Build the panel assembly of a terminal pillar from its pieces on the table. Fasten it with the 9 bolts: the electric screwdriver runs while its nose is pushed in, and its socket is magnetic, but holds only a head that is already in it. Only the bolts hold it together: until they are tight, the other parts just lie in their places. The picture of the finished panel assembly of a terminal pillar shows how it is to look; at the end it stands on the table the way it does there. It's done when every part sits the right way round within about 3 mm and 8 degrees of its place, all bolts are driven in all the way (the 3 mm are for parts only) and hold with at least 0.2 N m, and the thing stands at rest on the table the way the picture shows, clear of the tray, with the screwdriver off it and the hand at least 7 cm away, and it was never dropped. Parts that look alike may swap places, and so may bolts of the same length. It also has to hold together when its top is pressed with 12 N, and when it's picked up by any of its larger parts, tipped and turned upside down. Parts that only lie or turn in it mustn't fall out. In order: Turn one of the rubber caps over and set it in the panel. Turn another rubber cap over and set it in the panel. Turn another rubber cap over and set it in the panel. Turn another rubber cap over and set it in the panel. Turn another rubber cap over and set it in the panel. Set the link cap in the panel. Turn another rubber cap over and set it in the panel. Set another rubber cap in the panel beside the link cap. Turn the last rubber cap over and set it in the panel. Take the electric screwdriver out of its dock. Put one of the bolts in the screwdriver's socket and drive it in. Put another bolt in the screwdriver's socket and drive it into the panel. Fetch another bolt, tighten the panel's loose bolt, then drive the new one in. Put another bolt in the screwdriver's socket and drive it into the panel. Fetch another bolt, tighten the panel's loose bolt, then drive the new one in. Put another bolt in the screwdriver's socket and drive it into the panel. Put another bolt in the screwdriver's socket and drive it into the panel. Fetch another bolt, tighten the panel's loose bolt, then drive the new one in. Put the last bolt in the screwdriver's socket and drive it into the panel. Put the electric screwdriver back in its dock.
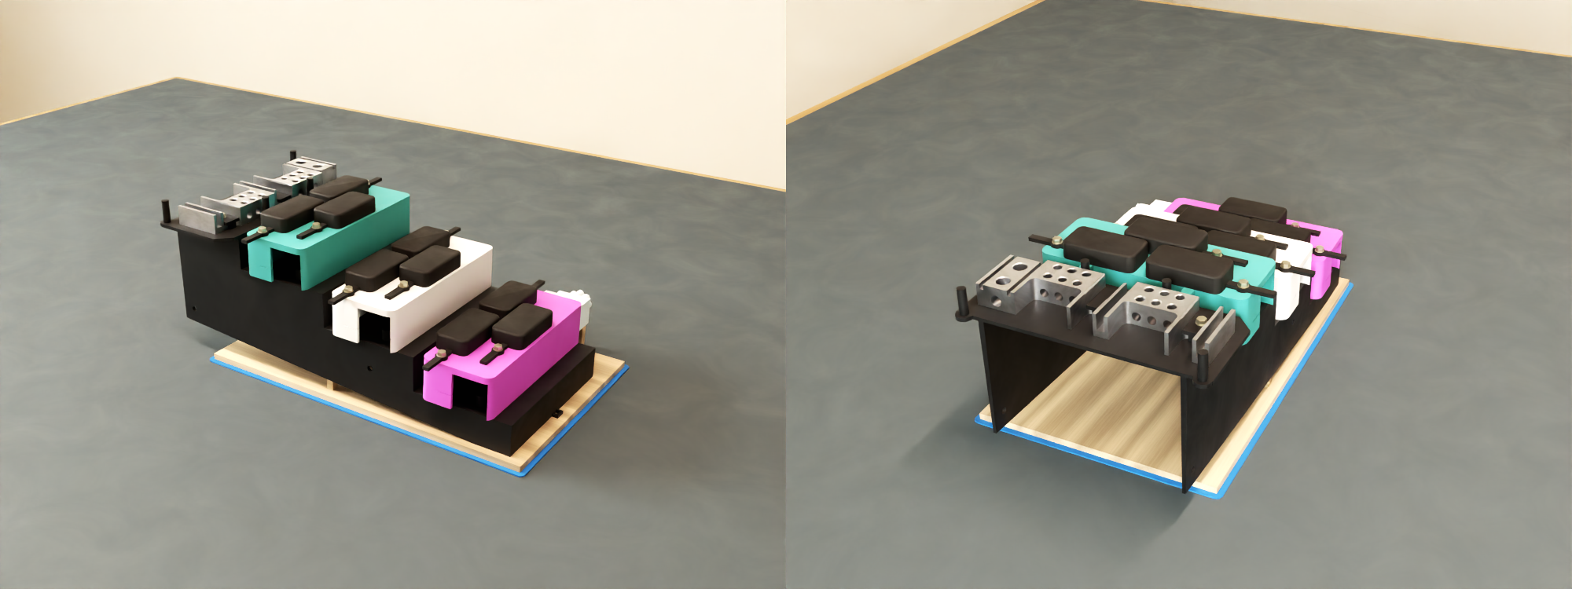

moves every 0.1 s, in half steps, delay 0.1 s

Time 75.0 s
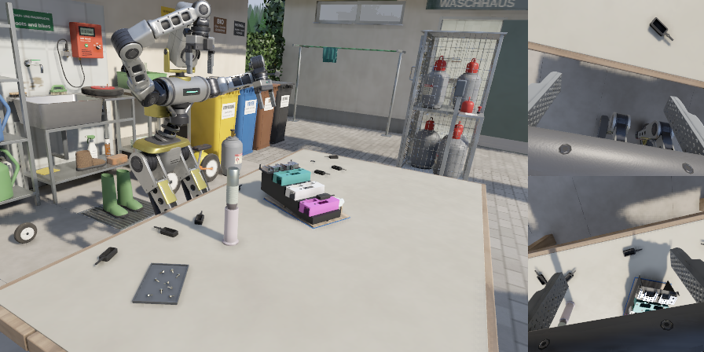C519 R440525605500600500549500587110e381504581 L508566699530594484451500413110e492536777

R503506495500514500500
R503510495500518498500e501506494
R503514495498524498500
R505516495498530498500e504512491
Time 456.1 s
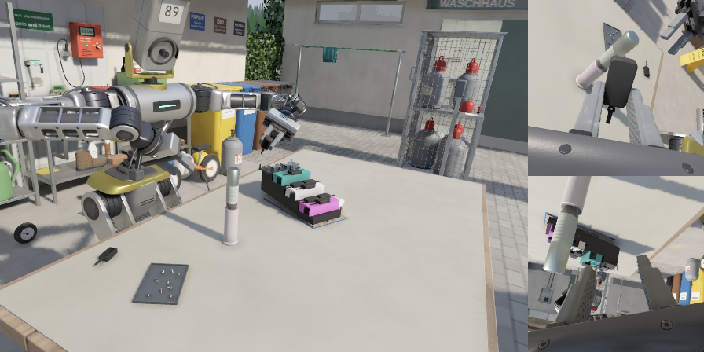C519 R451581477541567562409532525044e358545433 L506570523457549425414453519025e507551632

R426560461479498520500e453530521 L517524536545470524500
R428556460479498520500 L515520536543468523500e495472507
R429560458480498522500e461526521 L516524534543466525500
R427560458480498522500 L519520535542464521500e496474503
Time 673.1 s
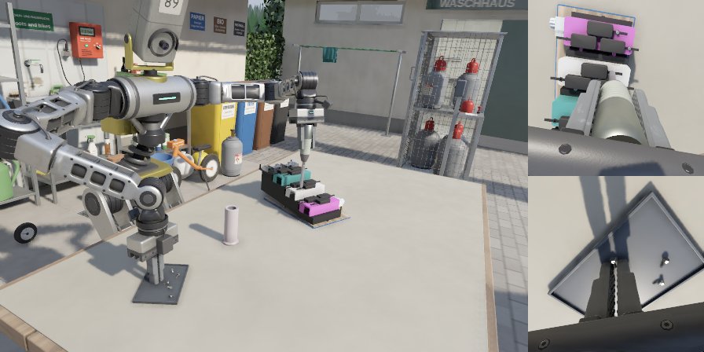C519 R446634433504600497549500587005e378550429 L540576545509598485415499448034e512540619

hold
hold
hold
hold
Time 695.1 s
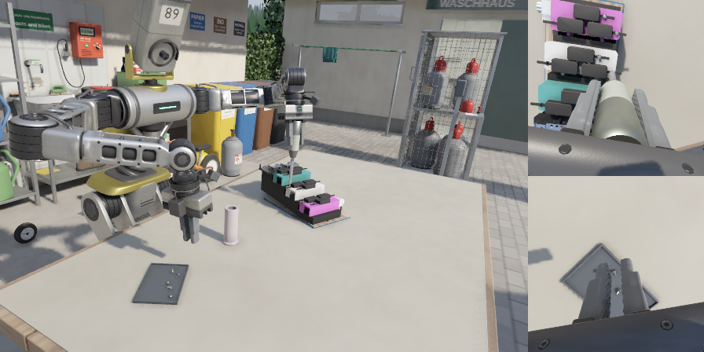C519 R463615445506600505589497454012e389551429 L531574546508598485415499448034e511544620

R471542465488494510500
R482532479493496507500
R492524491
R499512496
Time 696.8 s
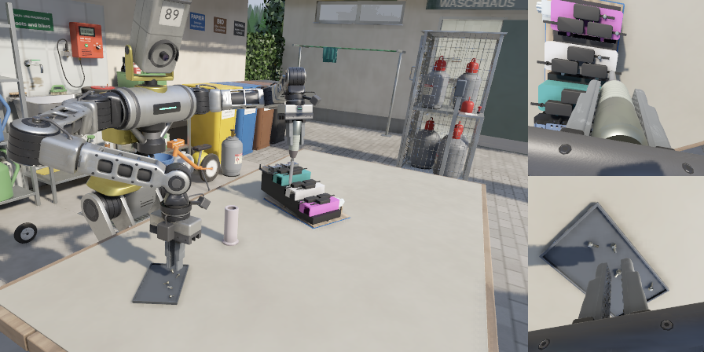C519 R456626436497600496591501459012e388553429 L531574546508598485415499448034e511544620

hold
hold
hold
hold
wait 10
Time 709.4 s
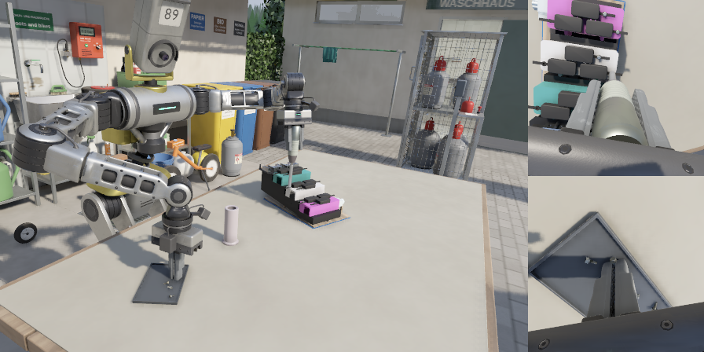C519 R457634437497600495593501462001e390556429 L530578546509598484415499448034e511547622

hold
hold
hold
hold
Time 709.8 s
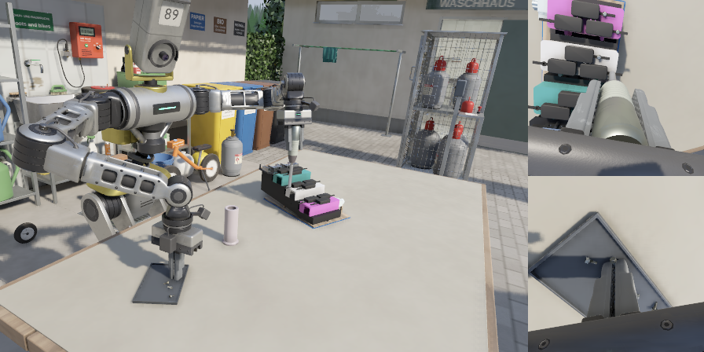C519 R457634437497600495593501462001e390556429 L530578546509598484415499448034e511547622

hold
hold
hold
hold
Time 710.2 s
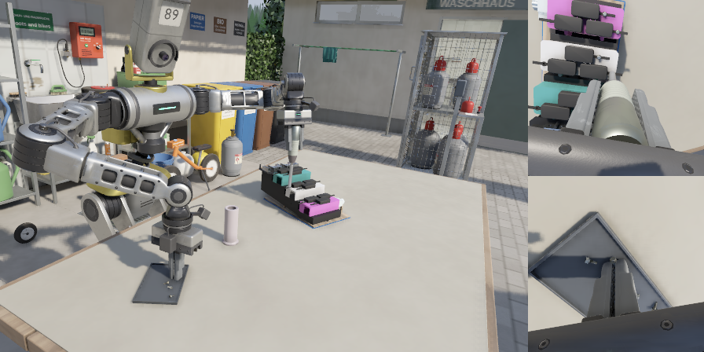C519 R457634437497600495593501462001e390556429 L530578546509598484415499448034e511547622

hold
hold
hold
hold
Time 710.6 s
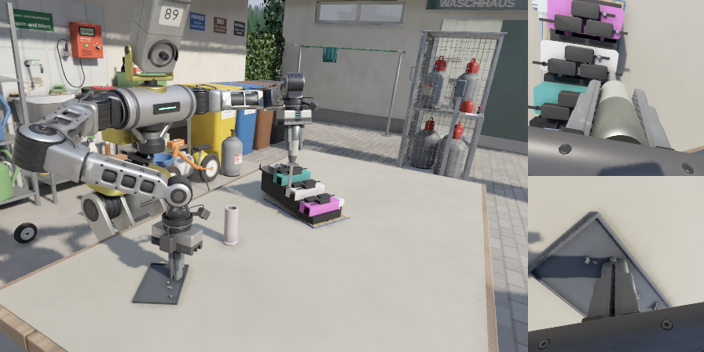C519 R457634437497600495593501462001e390556429 L530578546509598484415499448034e511547622

hold
hold
hold
hold
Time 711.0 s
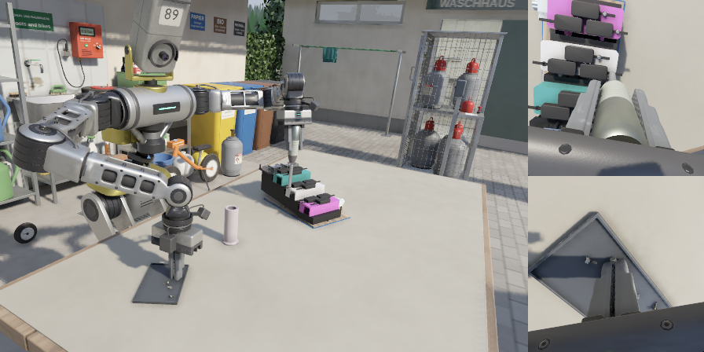C519 R457634437497600495593501462001e390556429 L530578546509598484415499448034e511547622

hold
hold
hold
R500502500 L500508500
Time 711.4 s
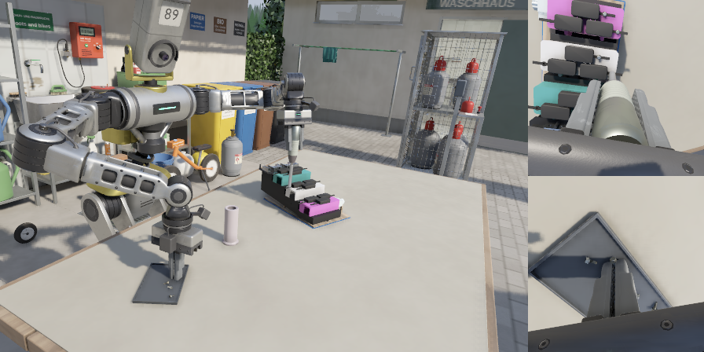C519 R457634437497600495593501462001e390556429 L530578546509598484415499448034e511547622

R502494502 L500500502
R505482507502502500500 L500490502
R515466518505502495500 L500484500e500486498
R523454528509504492500 L502478500
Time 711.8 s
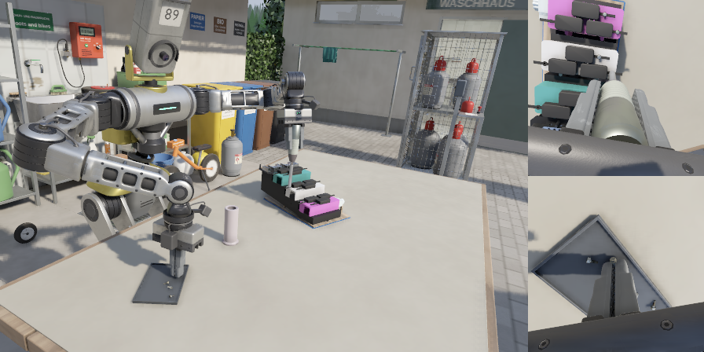C519 R457632439498600496592501461001e391556429 L531577546508598484415499448034e511546622

R530444541512508488500 L504476499500500498500
R536440552518508485500 L510482498497500496500
R544438561521510482500e506482501 L517486503495500495500
R549442568521512482500 L523490506491500494500e497502515
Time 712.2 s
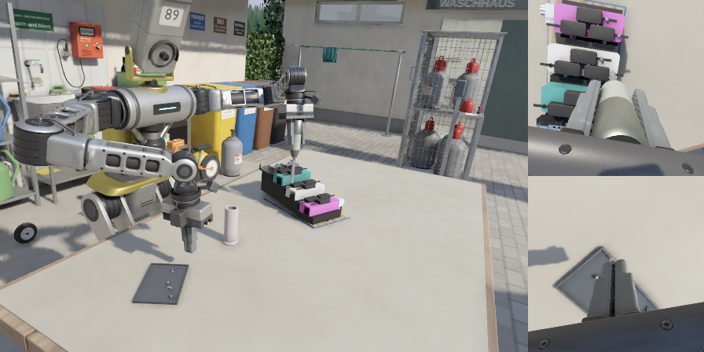C519 R465619449508599507590496456001e391553429 L532573546510598483415500448034e511544621

R552450574523510482500 L526500509491500494500
R556454575525510479500 L524510510493500495500
R560454574527512479500 L515512503495500495500
R561462576529512479500e529500505 L506514501
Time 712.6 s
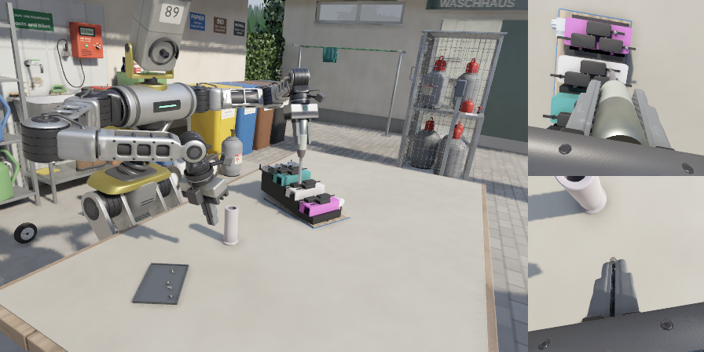C519 R477608465523595523585492448001e394552430 L538574548514596477415500448034e510545625

R561472576529512480500
R561482578531512480500
R561496580531512480500 L498496500498500500500
R562506582531510480500
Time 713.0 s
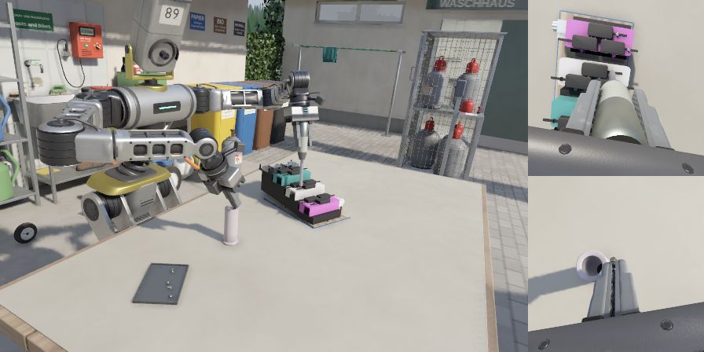C519 R490602482539583540578493438001e401554431 L538575548515596477415501448034e509546625

R559508579531510480500 L500500500
R556510571531510480500
R548514562528508485500
R540518552522506488500e528532517
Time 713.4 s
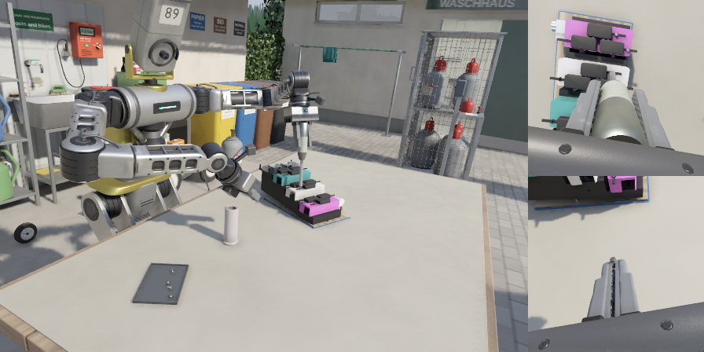C519 R503604499553566554573498431001e410562435 L538575548515596476415500448034e509547626

R529514535515504491500 Le498494502
R518508521509502494500
R510502508
hold
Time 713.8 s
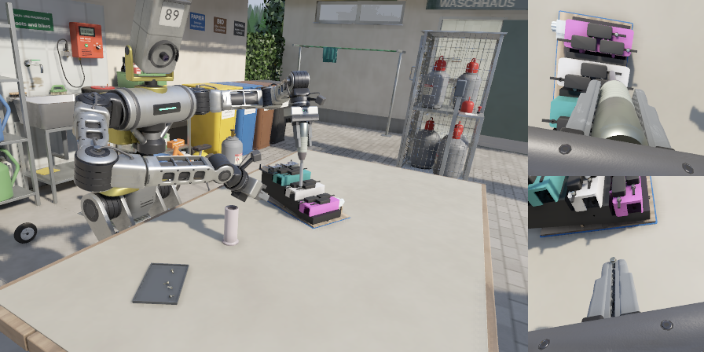C519 R509606506558557559571501429001e414568438 L538575548515596476415500448034e509546626

hold
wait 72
L500500502
L500502502
L500504502
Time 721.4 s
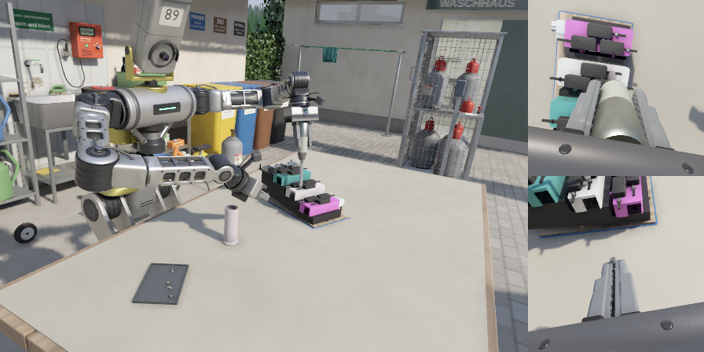C519 R509606506558557559571501429001e415568438 L538576548515596476415500448034e509546626

hold
L500500500
L502500498
hold
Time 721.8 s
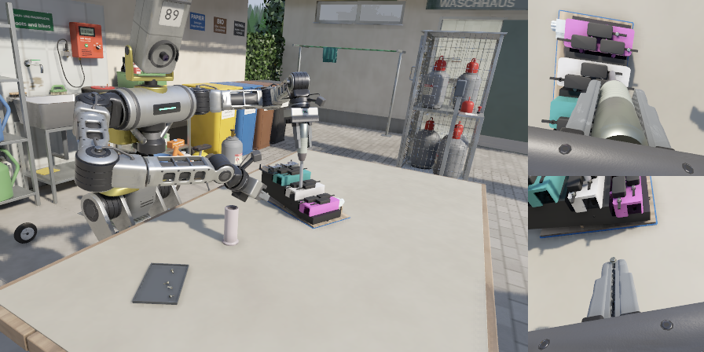C519 R509606506558557559571501429001e415568438 L538576548515596476415500448034e509546626

L503502493502500502500
L506506489507500505500
L508510486511500506500
L508518488509502506500
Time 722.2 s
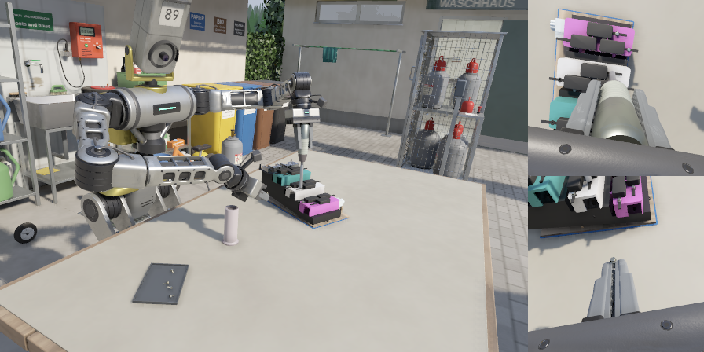C519 R509606506558557559571501429001e415568438 L539577547513597479415500448034e510546623

L507520493507500505500
L503518495
L502516498502500502500
hold
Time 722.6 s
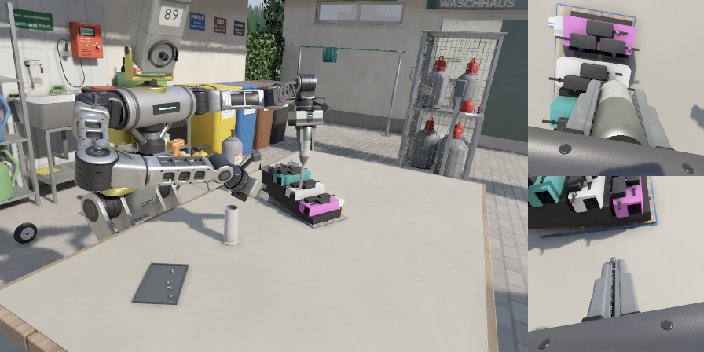C519 R508606506558557559571501429001e415568438 L540578545510598485415500448034e512545618

hold
hold
hold
hold
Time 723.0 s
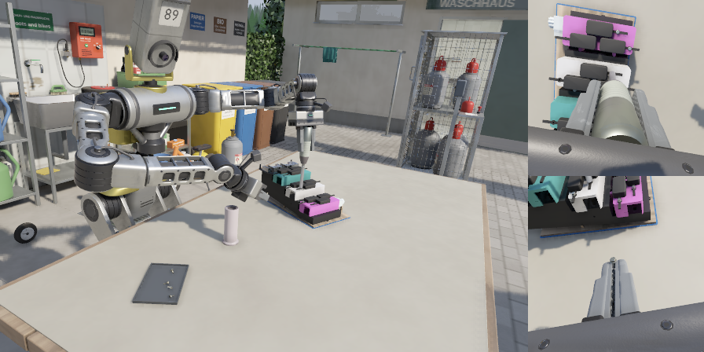C519 R509606506558557559571501429001e415568438 L540578544509598485415500448034e512545617

hold
hold
hold
hold
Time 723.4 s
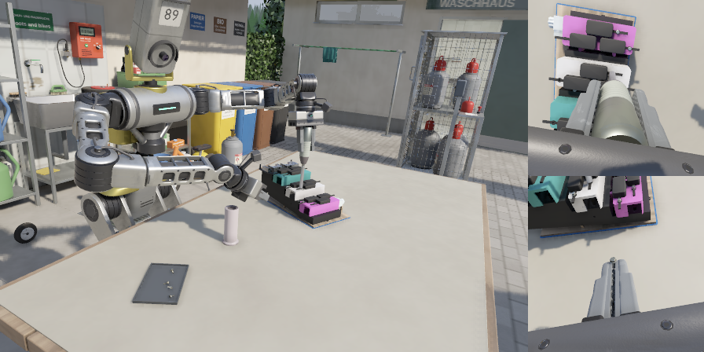C519 R509606506558557559571501429001e415568438 L540578544509598485415500448034e512545617

hold
L500512502
hold
hold
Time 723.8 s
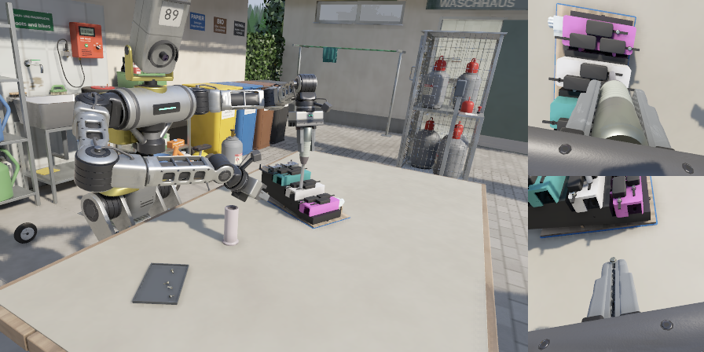C519 R509606506558557559571501429001e415568438 L540578544509598485415500448034e512545618

hold
hold
hold
hold
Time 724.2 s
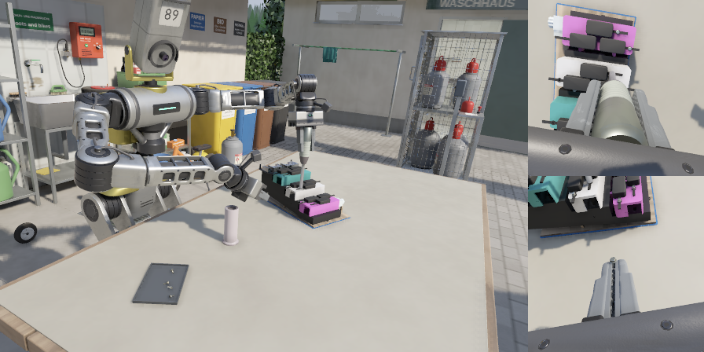C519 R509606506558557559571501429001e415568438 L540578545509598485415500448034e512546618

hold
hold
hold
L502506502
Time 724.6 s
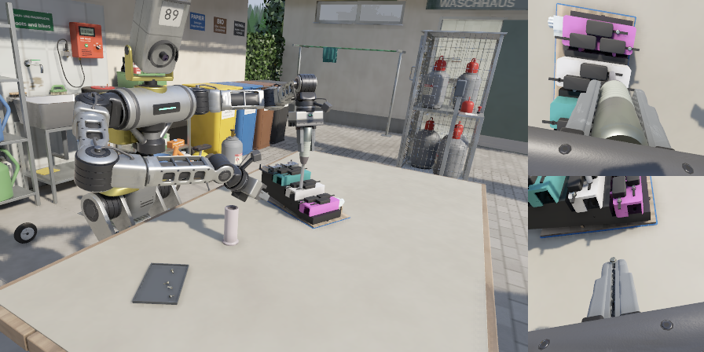C519 R509606506558557559571501429001e415568438 L540578545509598485415500448034e512546618

L502500502
L500498502
L498496502
L498502502
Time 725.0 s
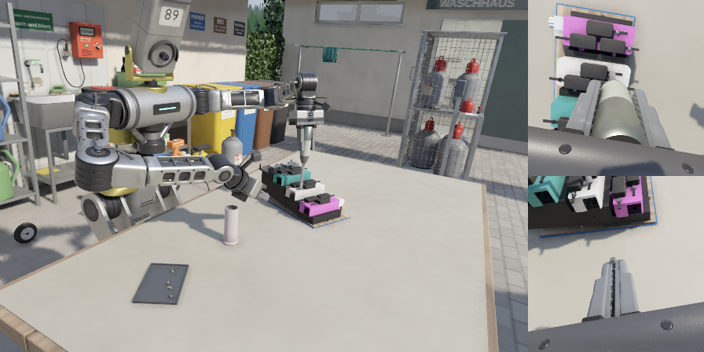C519 R509606506558557559571501429001e415568438 L540577545509598485415500448034e512545617

L498508502
L500514500
L500520500
hold
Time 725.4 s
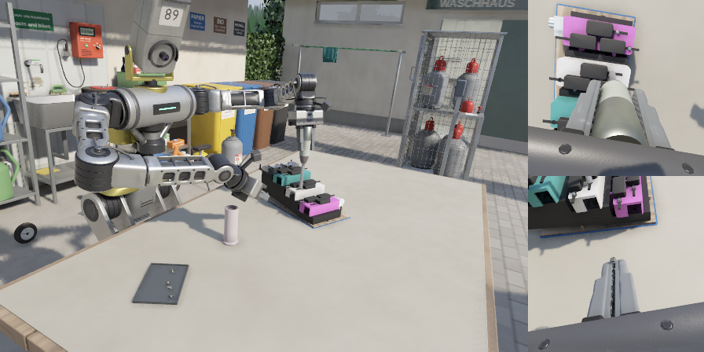C519 R509606506558557559571501429001e415568438 L540578545509598484415500448034e512545618

L500514500
hold
hold
hold
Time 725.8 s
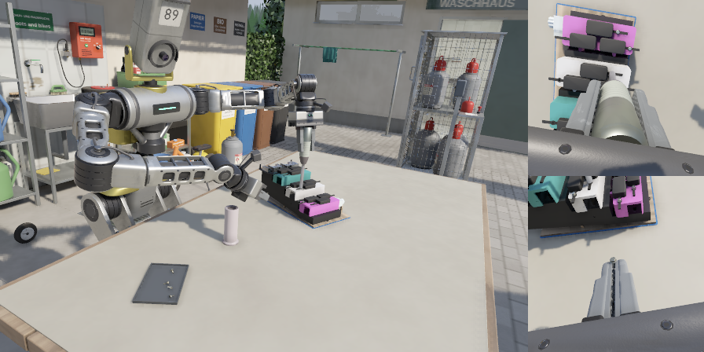C519 R509606506558557559571501429001e415568438 L540578545509598485415500448034e512546618

hold
hold
hold
hold
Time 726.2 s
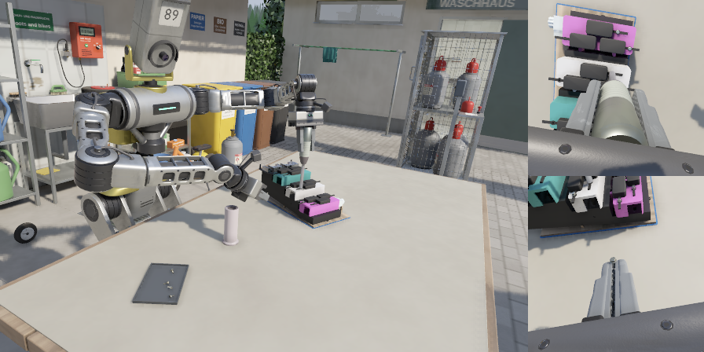C519 R509606506558557559571501429001e415568438 L540578545509598485415500448034e512546618

hold
hold
hold
hold
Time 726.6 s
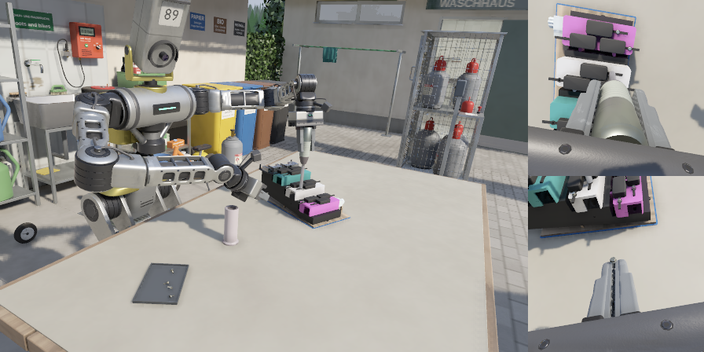C519 R509606506558557559571501429001e415568438 L540578545509598485415500448034e512546618

hold
hold
hold
hold
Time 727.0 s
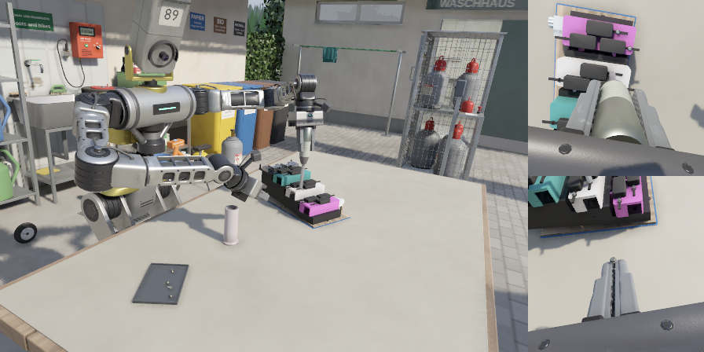C519 R509606506558557559571501429001e415568438 L540578545509598485415500448034e512546618

hold
hold
hold
hold
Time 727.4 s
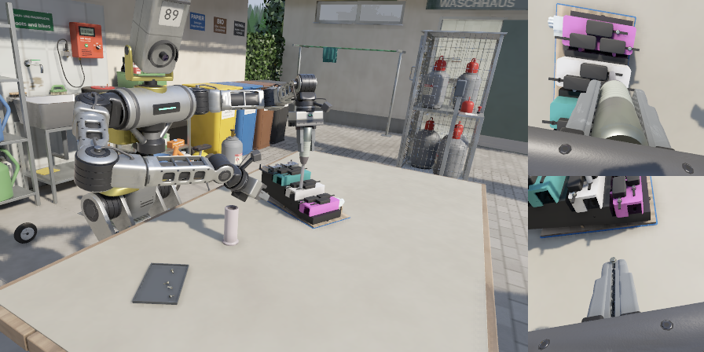C519 R509606506558557559571501429001e415568438 L540578545509598485415500448034e512546618

hold
hold
hold
hold
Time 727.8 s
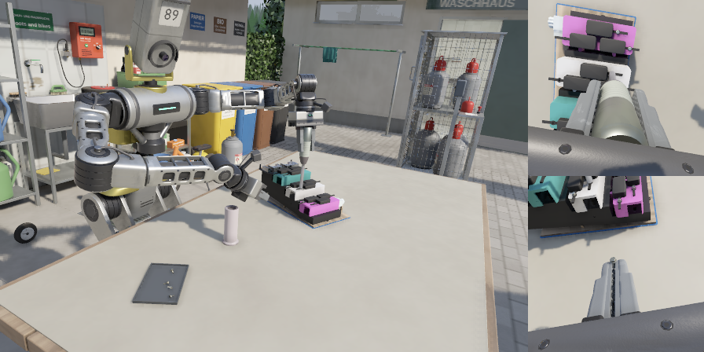C519 R509606506558557559571501429001e415568438 L540578545509598485415500448034e512546618

hold
hold
hold
hold
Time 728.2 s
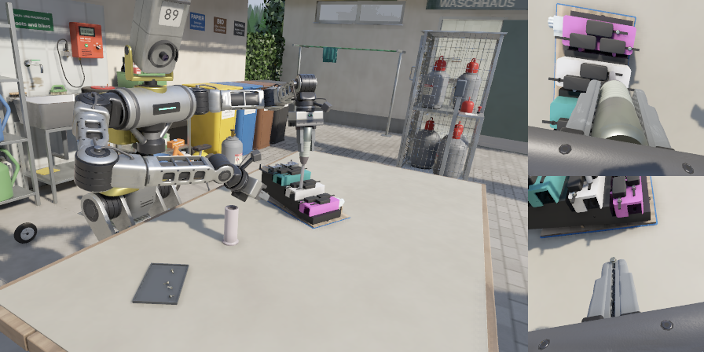C519 R509606506558557559571501429001e415568438 L540578545509598485415500448034e512546618

hold
hold
hold
hold
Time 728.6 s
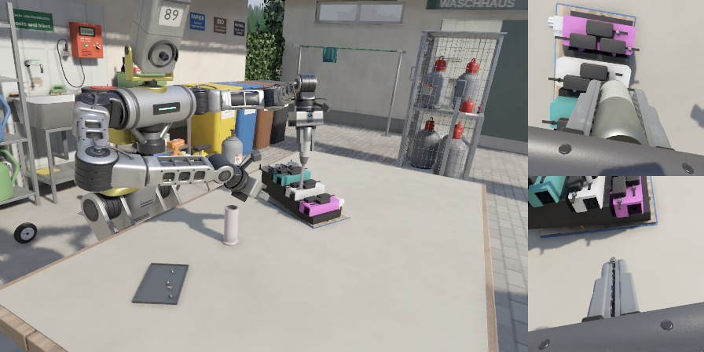C519 R509606506558557559571501429001e415568438 L540578545509598485415500448034e512546618

hold
hold
hold
hold
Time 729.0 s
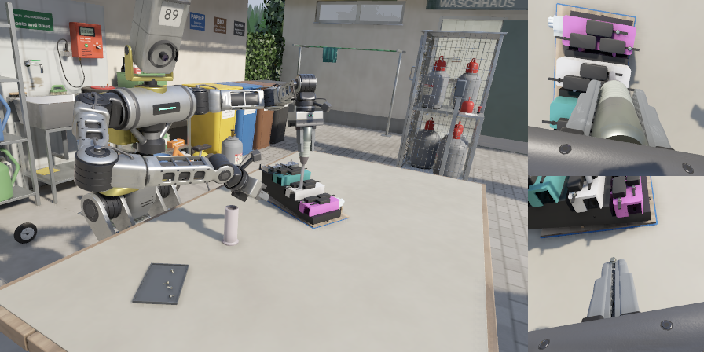C519 R509606506558557559571501429001e415568438 L540578545509598485415500448034e512546618

hold
hold
hold
hold
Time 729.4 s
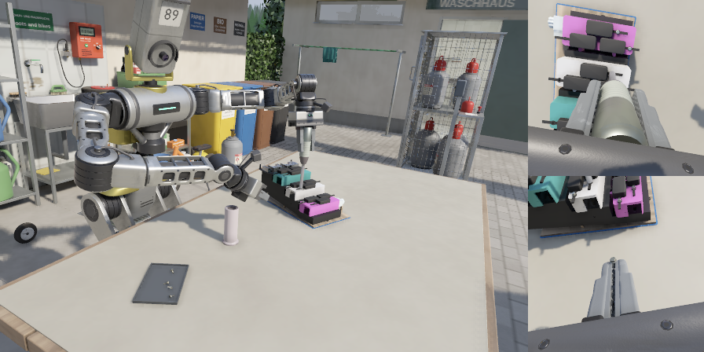C519 R509606506558557559571501429001e415568438 L540578545509598485415500448034e512546618

hold
hold
hold
hold
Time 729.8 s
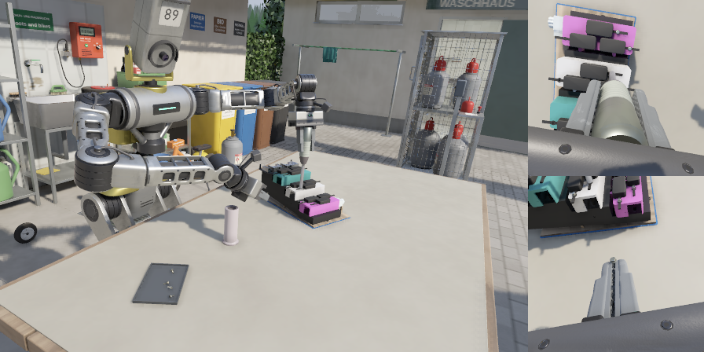C519 R509606506558557559571501429001e415568438 L540578545509598485415500448034e512546618

hold
hold
hold
hold
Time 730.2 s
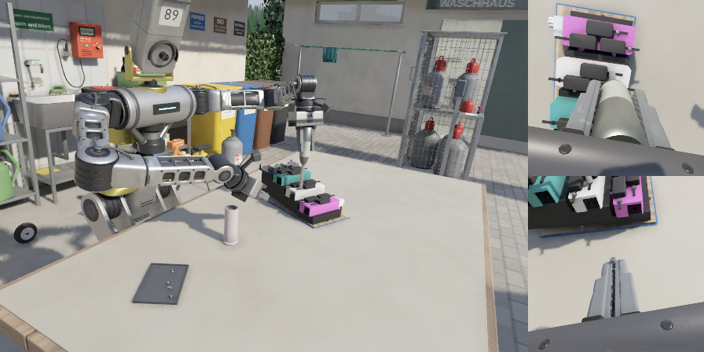C519 R509606506558557559571501429001e415568438 L540578545509598485415500448034e512546618

hold
hold
hold
hold
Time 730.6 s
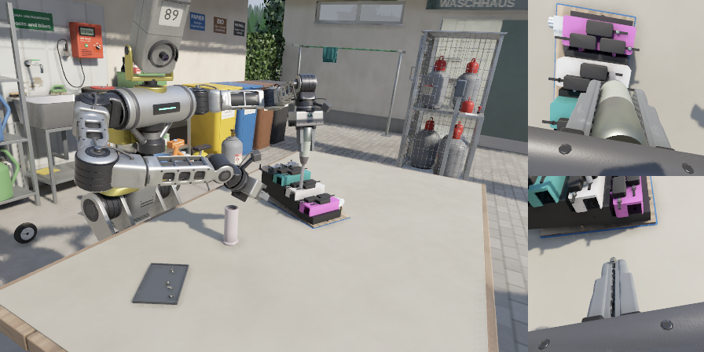C519 R509606506558557559571501429001e415568438 L540578545509598485415500448034e512546618

hold
hold
hold
hold
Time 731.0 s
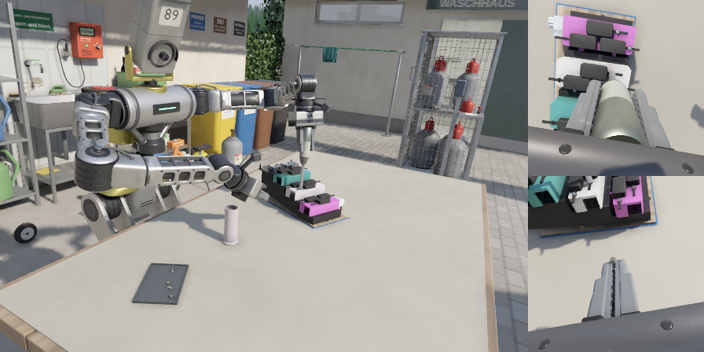C519 R509606506558557559571501429001e415568438 L540578545509598485415500448034e512546618

hold
hold
hold
hold
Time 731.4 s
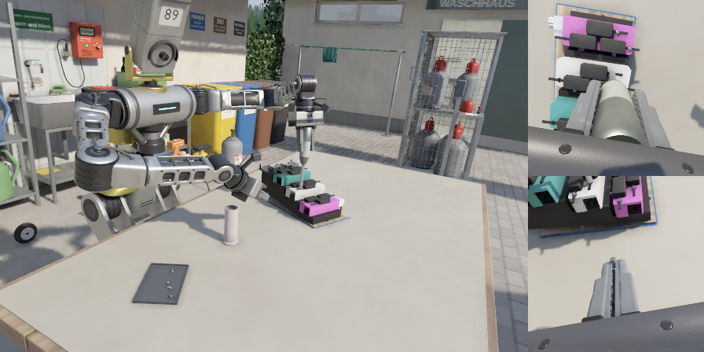C519 R509606506558557559571501429001e415568438 L540578545509598485415500448034e512546618

hold
hold
hold
hold
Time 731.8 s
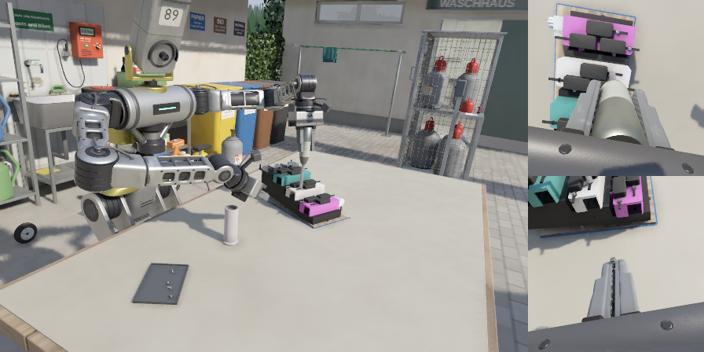C519 R509606506558557559571501429001e415568438 L540578545509598485415500448034e512546618

hold
hold
hold
hold
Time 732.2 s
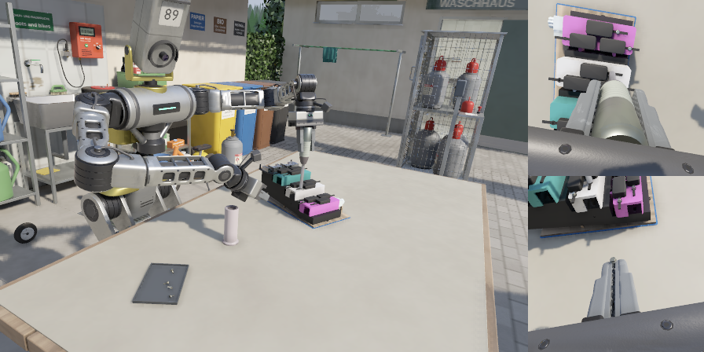C519 R509606506558557559571501429001e415568438 L540578545509598485415500448034e512546618

hold
L500508502
L500498502
L500488502
